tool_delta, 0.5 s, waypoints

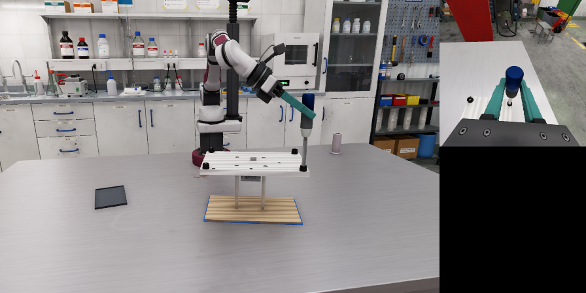R 222 138 762, 82 58 -6, -7 0 -100, 30. Camera 449, 0 28 96, 100 1 0

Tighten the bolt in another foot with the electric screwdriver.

R496500503500500500470
